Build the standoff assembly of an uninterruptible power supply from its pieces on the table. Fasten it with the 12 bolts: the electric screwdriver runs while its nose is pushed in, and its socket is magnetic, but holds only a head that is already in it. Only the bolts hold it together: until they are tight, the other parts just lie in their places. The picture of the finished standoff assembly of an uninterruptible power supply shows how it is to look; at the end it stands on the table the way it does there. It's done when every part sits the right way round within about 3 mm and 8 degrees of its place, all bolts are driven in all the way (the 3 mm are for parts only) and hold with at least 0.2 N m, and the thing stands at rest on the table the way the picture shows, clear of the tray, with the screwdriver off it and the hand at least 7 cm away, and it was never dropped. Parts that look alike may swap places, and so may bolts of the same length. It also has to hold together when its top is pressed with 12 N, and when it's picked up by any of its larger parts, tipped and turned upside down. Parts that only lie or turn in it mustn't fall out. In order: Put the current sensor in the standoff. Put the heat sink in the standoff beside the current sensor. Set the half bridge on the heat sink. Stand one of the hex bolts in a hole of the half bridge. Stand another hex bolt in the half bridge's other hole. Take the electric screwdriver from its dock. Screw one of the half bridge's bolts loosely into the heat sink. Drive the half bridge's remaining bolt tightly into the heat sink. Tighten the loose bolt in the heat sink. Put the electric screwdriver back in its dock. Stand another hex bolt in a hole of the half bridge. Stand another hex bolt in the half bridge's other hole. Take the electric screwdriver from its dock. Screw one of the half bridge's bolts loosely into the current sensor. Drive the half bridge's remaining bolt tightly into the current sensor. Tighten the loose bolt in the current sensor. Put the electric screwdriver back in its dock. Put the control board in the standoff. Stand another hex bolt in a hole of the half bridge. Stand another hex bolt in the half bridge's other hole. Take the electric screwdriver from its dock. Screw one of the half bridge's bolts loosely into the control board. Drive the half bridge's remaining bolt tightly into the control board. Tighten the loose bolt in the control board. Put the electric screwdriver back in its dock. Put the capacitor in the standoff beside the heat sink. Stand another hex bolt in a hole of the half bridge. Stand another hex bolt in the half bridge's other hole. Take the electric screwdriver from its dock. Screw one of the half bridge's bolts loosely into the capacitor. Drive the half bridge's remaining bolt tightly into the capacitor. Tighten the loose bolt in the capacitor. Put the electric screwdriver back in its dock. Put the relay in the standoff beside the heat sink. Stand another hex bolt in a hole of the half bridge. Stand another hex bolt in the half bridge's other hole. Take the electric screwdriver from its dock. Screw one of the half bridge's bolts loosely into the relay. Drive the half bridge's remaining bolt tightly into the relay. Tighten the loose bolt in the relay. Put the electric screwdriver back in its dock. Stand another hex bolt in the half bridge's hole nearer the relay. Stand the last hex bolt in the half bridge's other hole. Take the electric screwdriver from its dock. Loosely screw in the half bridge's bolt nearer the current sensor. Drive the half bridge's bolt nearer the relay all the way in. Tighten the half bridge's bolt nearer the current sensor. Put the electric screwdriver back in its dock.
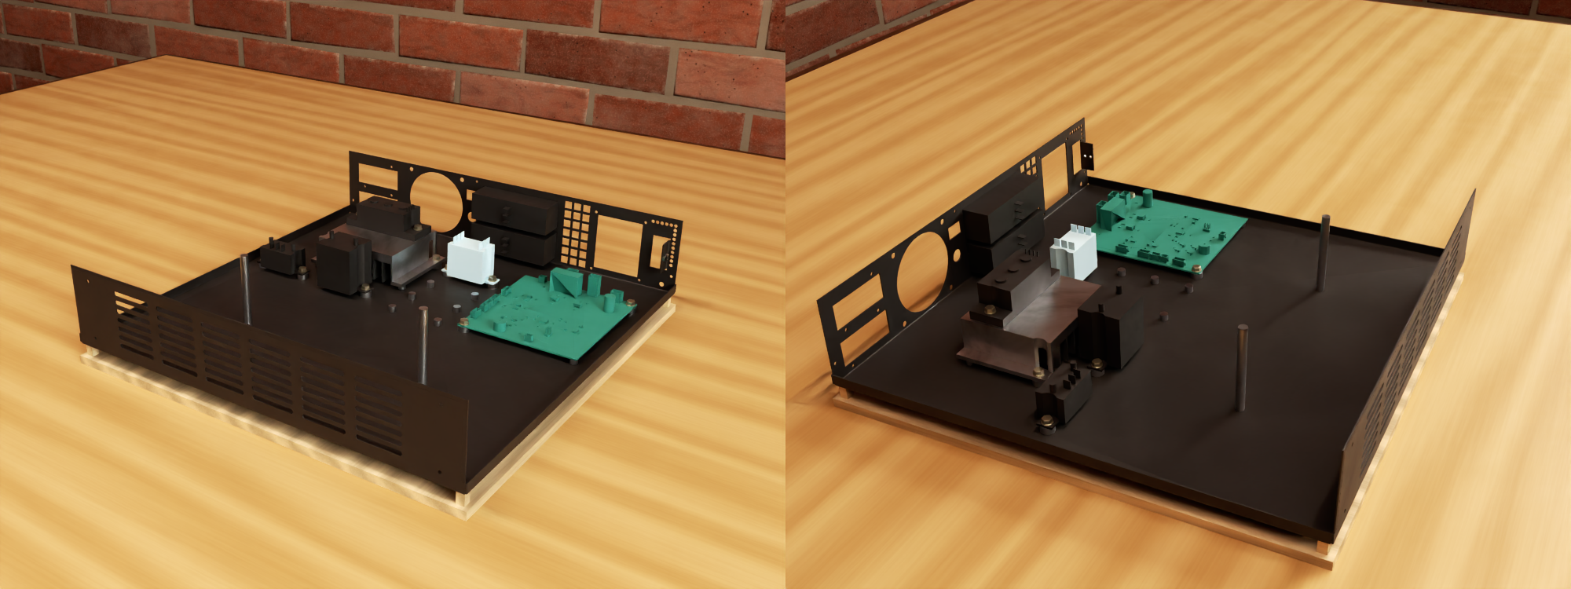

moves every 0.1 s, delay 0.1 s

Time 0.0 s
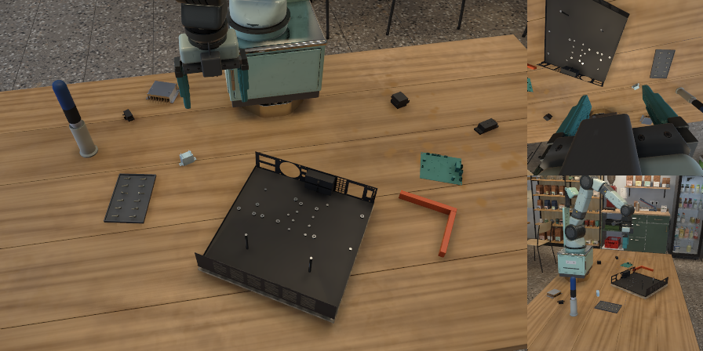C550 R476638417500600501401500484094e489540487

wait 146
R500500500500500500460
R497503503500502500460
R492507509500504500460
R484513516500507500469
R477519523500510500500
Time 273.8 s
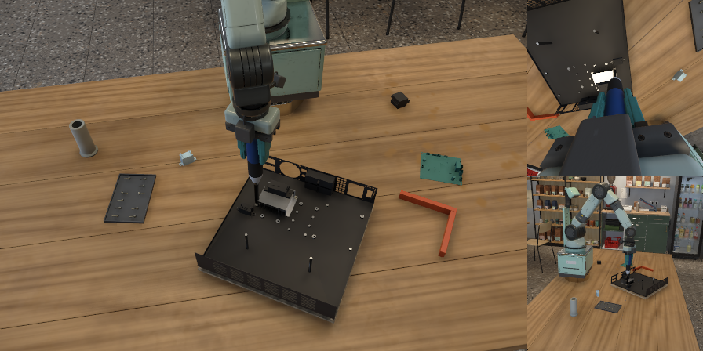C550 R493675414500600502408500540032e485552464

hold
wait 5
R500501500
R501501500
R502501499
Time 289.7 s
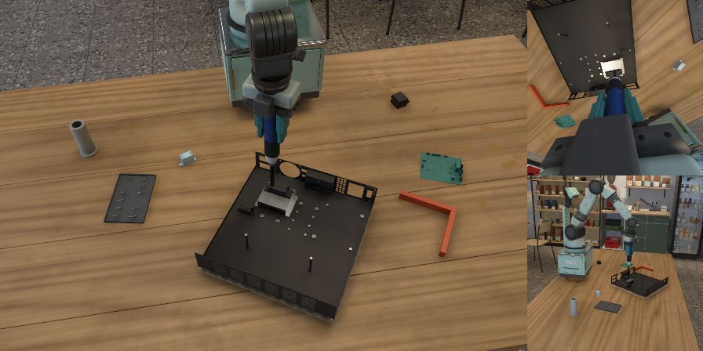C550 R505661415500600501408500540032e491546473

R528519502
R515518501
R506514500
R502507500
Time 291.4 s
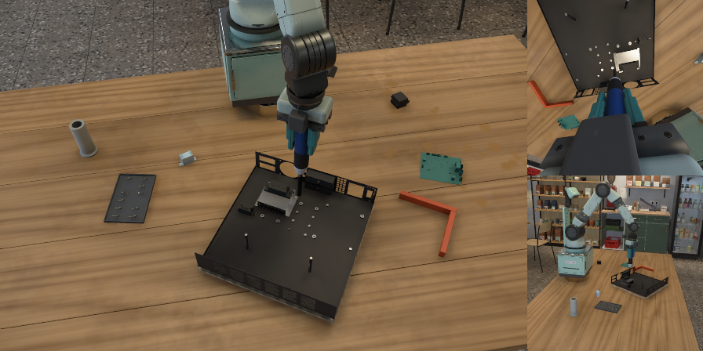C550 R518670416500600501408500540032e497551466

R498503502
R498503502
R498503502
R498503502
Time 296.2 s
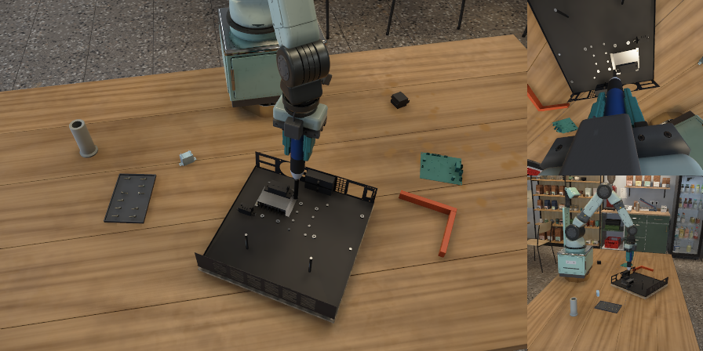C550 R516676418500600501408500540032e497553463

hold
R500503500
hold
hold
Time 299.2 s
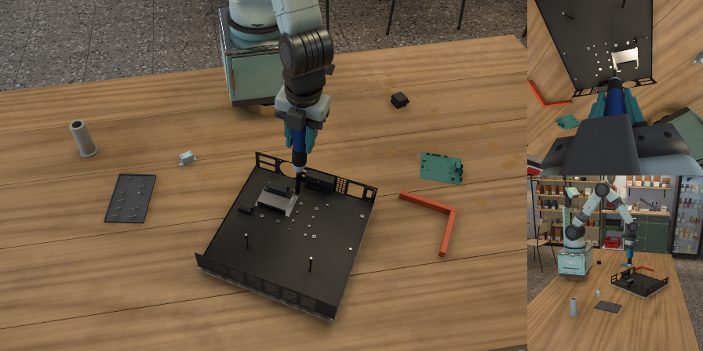C550 R517669417500600501408500540032e496550466

R478482508500503500500
R463486513500506500500
R454489516500507500500
R451491517500507500500
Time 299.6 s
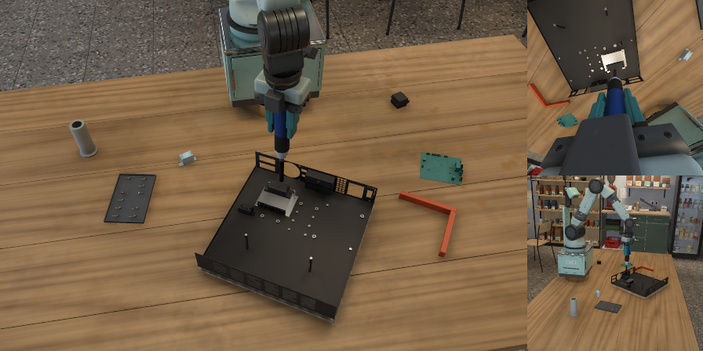C550 R505662421500600501411500545032e492545475

R450491517500508500500
R450491516500508500500
R450491516500507501500
R450492517501507501500
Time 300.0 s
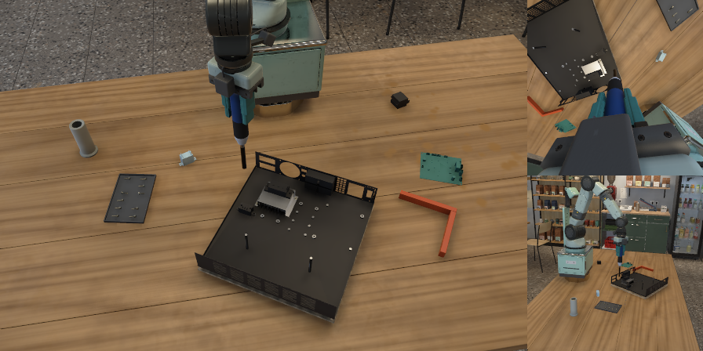C550 R483658429501600501417500555032e486541484

R450492516500508500500
R451492516500508500500
R450492517500507501500
R452492517500507501500
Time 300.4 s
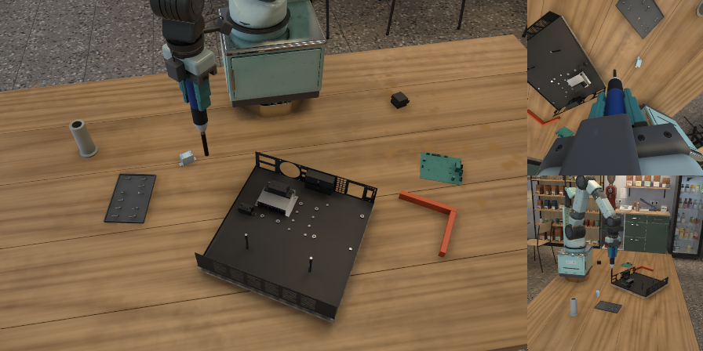C550 R461655436501600501424500565032e481540490

R451491517500508500500
R451491516500507500500
R451492517500507500500
R450492518500508500500e482503504
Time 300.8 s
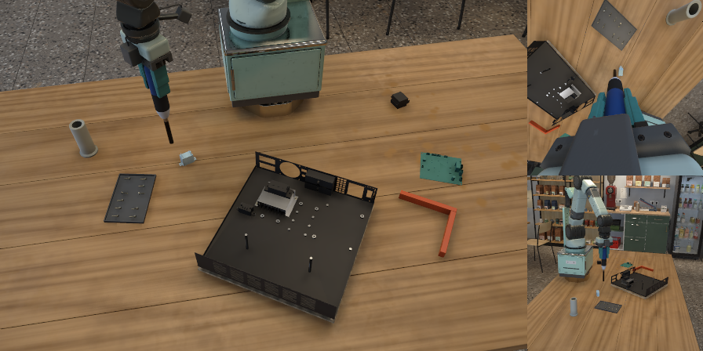C550 R440652443501600501431500573032e476540493

R451491517500508501500
R451491517501507501500
R450492517501507500500
R450493516500507500500
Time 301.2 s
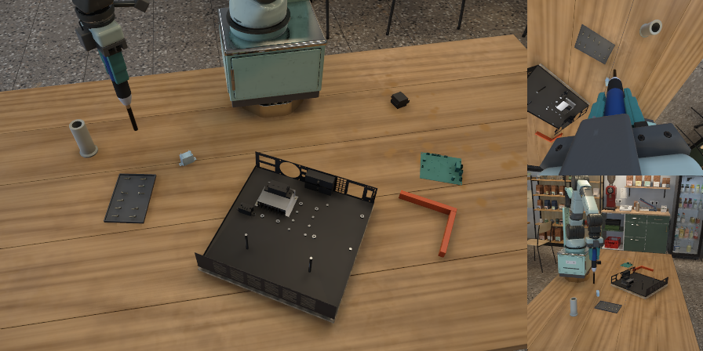C550 R417648451501600501440500580032e468541494

R451493515500507501500
R450493516500508501500
R453493515500507500500
R456494515500507500500
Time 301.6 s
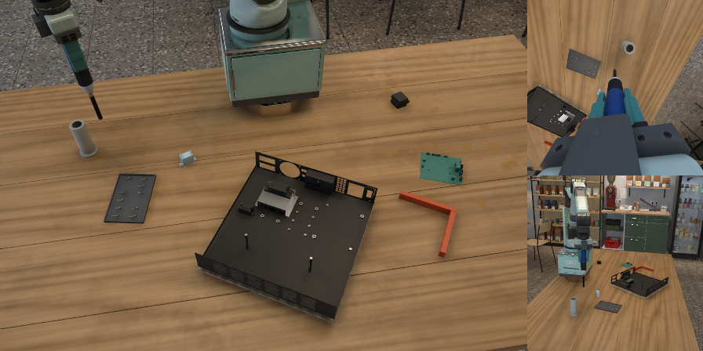C550 R396645458501600501450500586032e458546493

R464500512500506501500
R471507510500504501500
R481513506500502500500
R490517503500502500500
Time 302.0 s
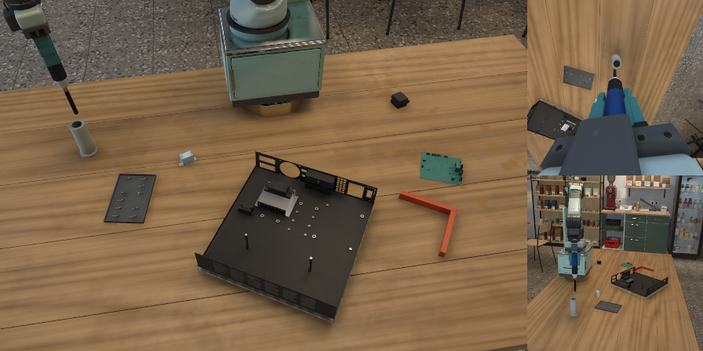C550 R381647463501600501456500590032e448551492

R495520501
R497521502e490507500
R499521501
R500521500
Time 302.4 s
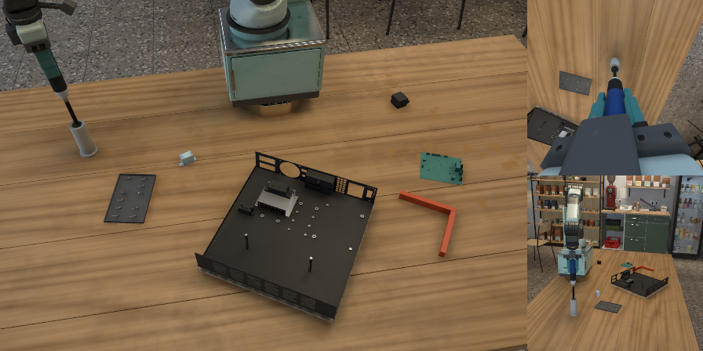C550 R378656464501600501458500591032e443555490

R500521500
R500520500
R500521500
R500520500
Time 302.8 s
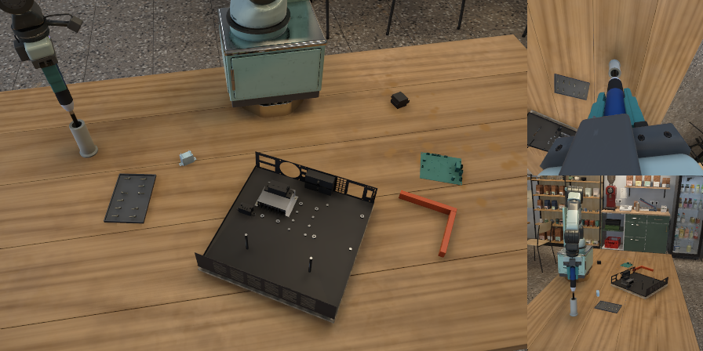C550 R378666464501600501458500591032e439559489

R501521500
R501520500
R500517500
R500513500
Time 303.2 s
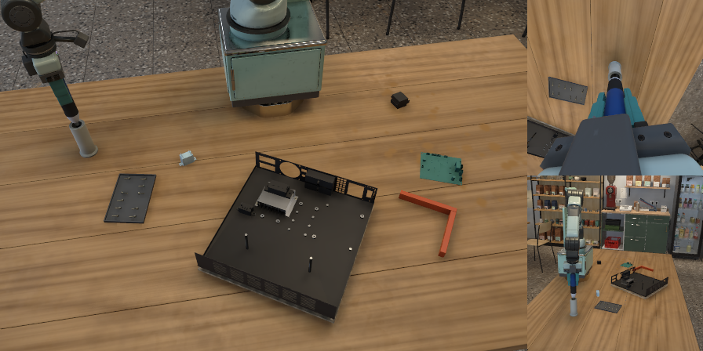C550 R379675464501600501458500591032e435563487

R500510500
R500508500
R500505500
hold
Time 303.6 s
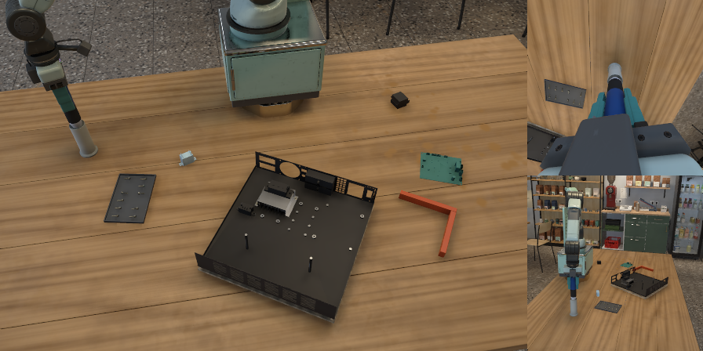C550 R379680464501600501458499591032e433565486

hold
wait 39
R501501500499500499526
hold
hold
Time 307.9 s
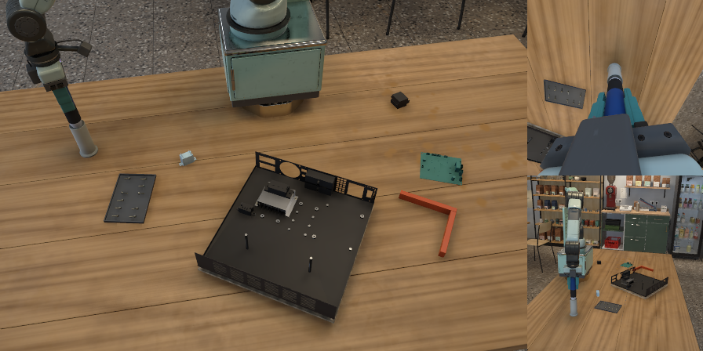C550 R379680464501600501458500591032e433565486

hold
hold
hold
R499497500
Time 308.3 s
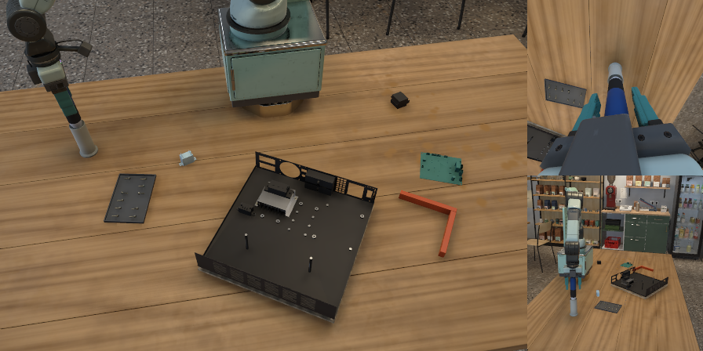C550 R379680464502600500457500591058e433566486

R500493500
R500484500
R500473500
R499461500
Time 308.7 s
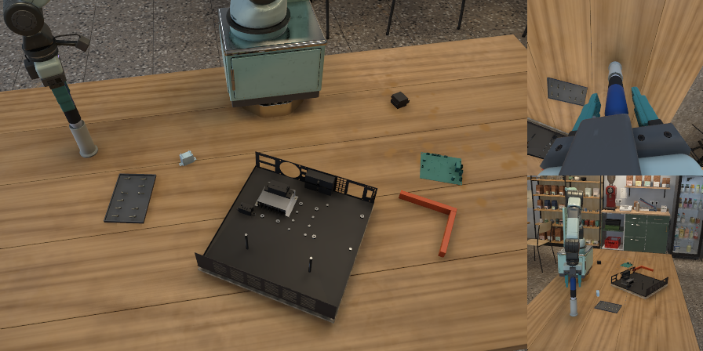C550 R379675464502600500458500591058e434564487

R500453500500500501500
R508463494501503505500
R521487484501508513500
R529510477501511518500
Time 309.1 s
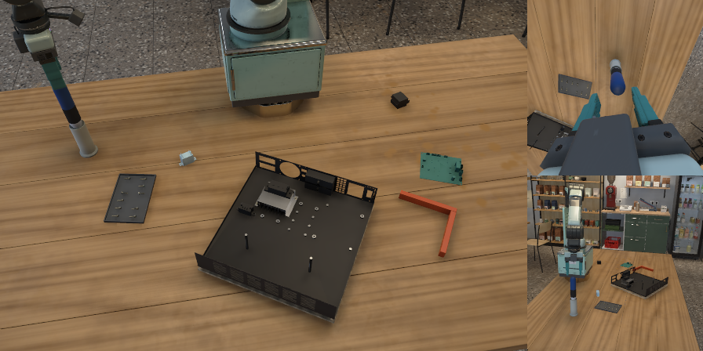C550 R381659462495600501461497592058e444555489

R531524476500511519500
R528531478499510518500
R529535478499510518500
R527534480498510518460e544523440
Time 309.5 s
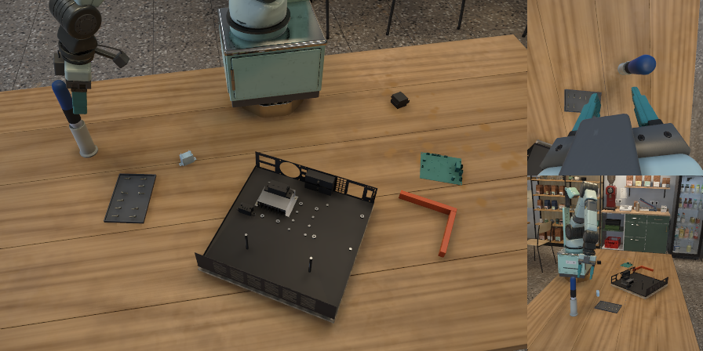C550 R394670452468595504479489597058e459552476

R527535479497509517460
R525534480497508516460
R526535479497508517472
R525536479496508518500
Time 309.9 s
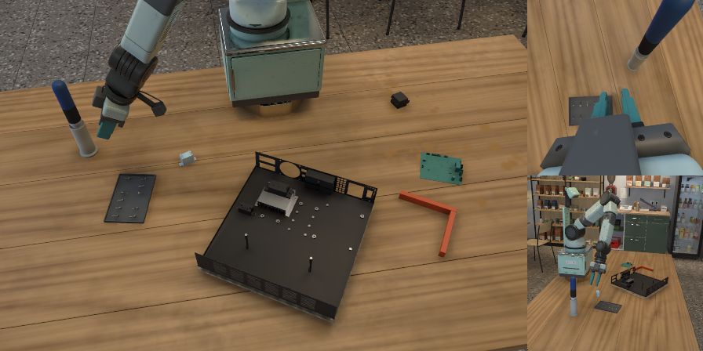C550 R405685443446584506495489599019e481567448

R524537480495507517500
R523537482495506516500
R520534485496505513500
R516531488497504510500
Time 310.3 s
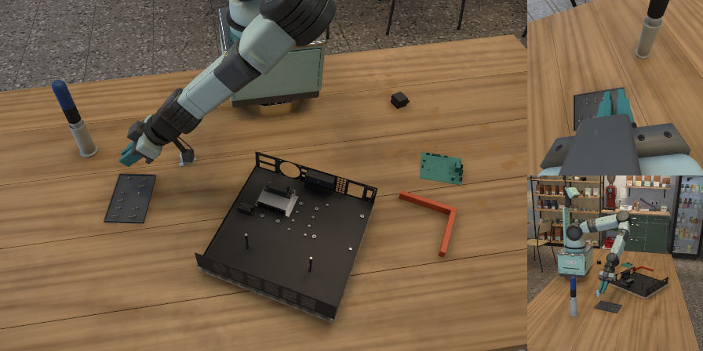C550 R414699436429570507506496600011e514600431

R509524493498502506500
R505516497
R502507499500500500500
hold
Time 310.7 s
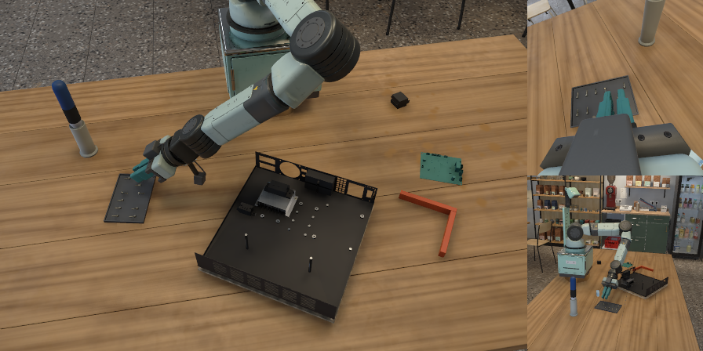C550 R419710432423563508510500600011e527620432

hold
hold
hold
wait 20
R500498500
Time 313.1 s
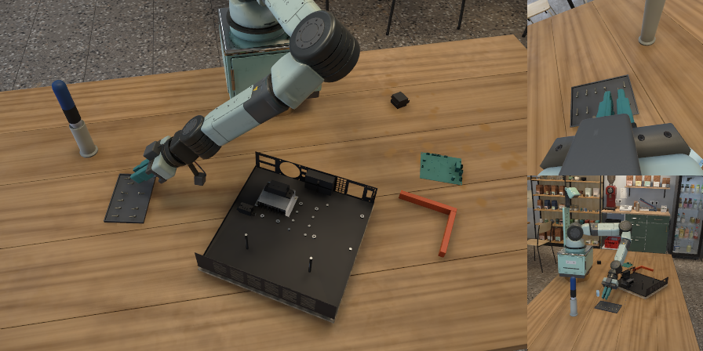C550 R419710432423563508510500600011e526620432

R500495500
R499489500500500498500
R497482499500500494500
R493486499500500487500
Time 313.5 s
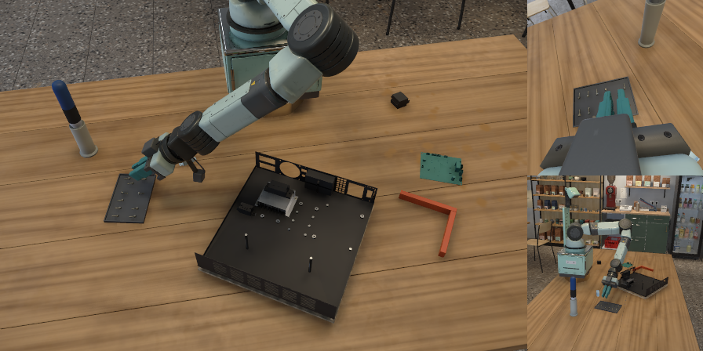C550 R419706432424565508510499600011e525617431

R489497499499500478500
R487503497498499474500
R487504496498499474500
R487505496498499475500
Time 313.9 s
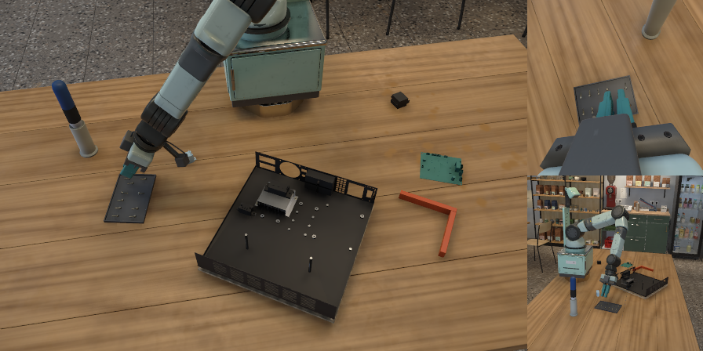C550 R414705431449586506509498600011e494590433

R486505496498499475500e406476541
R486506496497499474500e416492542
R486506496497499472500
R488506496497499472500
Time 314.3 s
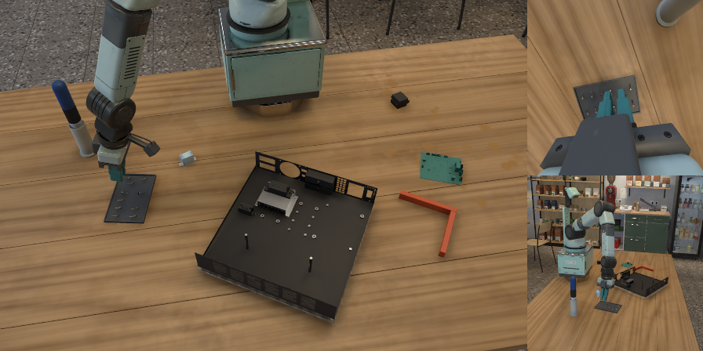C550 R408708430484599503507498600011e456579449

R489504496497499475500
R492503497498500480500
R495502498498500486500
R498502499499500492500
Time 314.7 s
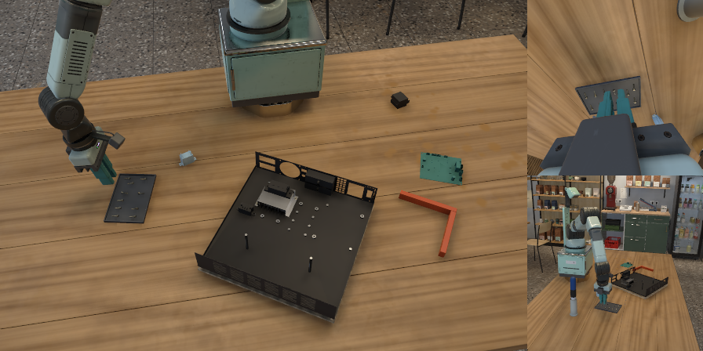C550 R404709428517599500505499600011e432586463

R499501500
hold
hold
hold
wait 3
